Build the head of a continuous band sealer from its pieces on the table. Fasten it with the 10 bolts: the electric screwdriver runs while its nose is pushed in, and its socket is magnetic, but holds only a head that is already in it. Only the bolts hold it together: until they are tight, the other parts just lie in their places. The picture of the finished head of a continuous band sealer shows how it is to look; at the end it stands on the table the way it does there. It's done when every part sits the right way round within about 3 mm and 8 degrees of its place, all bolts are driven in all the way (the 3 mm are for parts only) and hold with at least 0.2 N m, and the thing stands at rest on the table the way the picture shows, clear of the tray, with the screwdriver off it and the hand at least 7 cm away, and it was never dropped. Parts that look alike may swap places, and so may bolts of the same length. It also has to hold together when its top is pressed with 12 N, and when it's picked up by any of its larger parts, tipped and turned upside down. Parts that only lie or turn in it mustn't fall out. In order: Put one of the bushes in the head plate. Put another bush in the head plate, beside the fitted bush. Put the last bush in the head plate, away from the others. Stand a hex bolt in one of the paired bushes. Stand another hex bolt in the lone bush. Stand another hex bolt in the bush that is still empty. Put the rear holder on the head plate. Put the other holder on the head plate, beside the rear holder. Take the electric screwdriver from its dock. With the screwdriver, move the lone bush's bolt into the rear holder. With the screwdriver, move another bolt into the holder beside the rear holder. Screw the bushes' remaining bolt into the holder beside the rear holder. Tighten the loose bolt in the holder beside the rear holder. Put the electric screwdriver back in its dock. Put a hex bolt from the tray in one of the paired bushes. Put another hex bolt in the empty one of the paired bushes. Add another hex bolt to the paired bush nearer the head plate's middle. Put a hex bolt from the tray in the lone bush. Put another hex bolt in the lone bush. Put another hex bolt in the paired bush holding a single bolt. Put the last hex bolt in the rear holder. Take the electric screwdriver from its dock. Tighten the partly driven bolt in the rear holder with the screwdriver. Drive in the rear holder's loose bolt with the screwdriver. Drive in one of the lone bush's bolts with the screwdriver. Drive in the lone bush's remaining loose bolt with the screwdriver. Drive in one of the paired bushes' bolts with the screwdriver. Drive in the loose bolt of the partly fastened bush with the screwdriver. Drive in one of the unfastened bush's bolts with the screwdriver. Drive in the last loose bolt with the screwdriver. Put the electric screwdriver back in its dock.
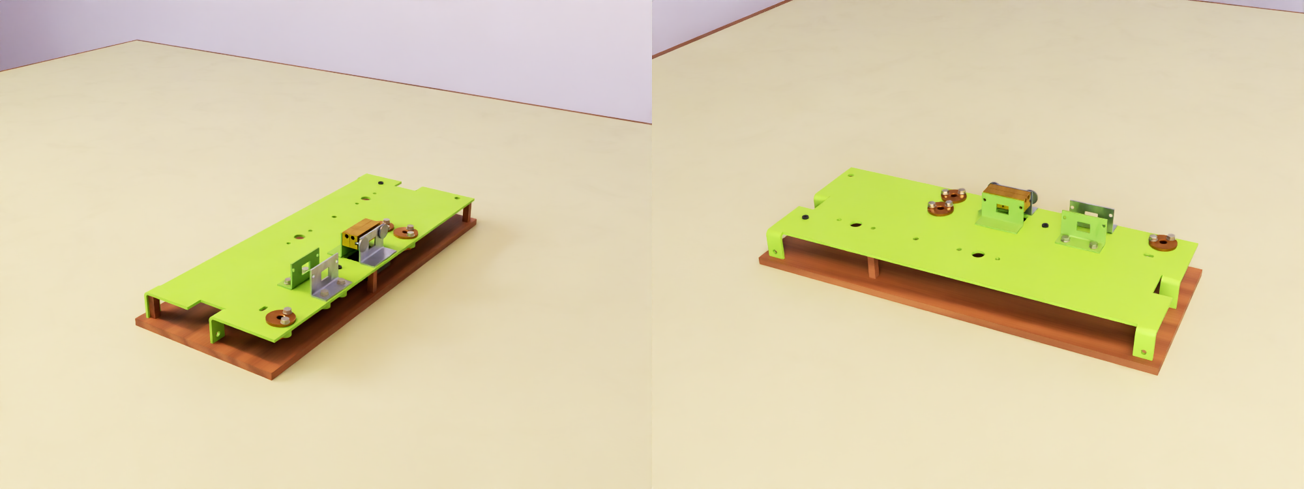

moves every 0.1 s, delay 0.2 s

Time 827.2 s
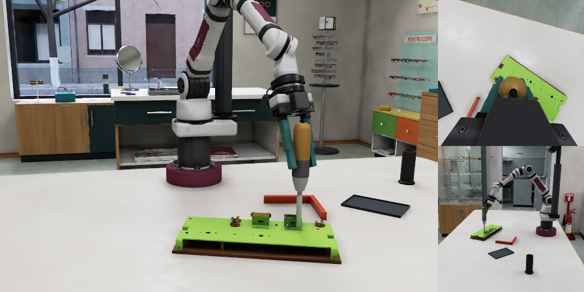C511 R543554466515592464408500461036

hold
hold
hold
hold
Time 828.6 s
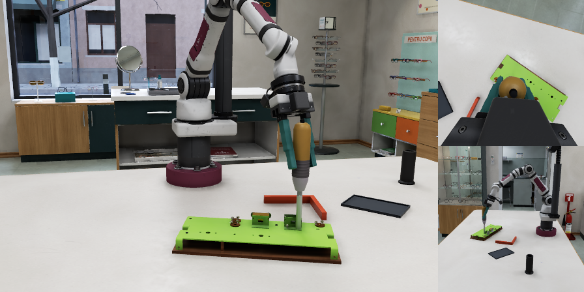C511 R543554466515592464408500462036

hold
hold
hold
hold
hold
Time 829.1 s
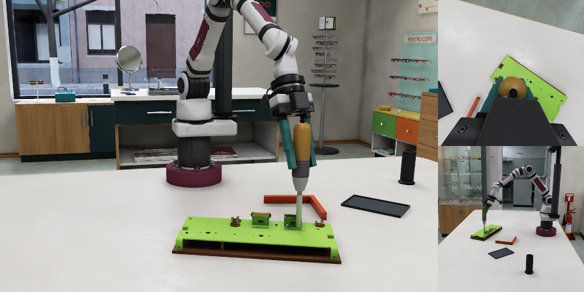C511 R543554466515592464408500462036

hold
hold
hold
hold
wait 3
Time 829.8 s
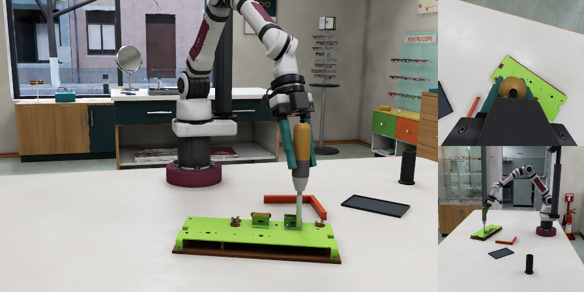C511 R543554466515592464408500462036

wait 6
R500503500
R500502500
R500500500
R500499500
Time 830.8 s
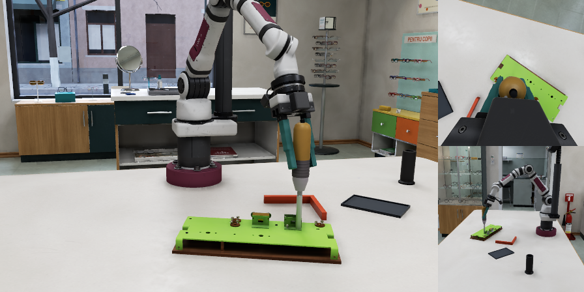C511 R543554465515592464408500462036

R500497500
R500494501
R499487501501499500500
R499480501501498500500
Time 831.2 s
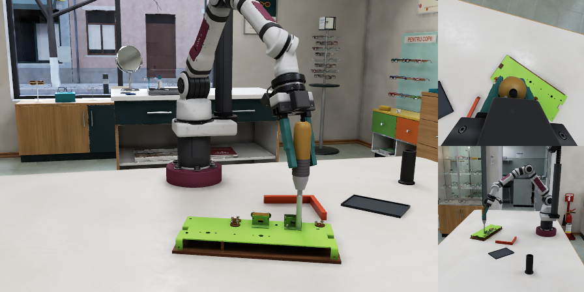C511 R543553465515592464408500462036

R497480500500494500500
R495485499501486501500
R495491498501481501500
R496498498500483500500
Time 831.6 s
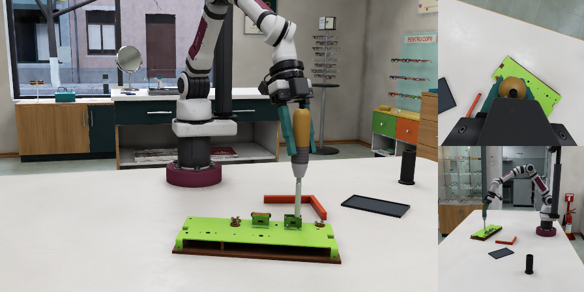C511 R541546466518593467412500452036

R496501498499487499500
R496504499499490500500
R498507500500493500500
R498508500
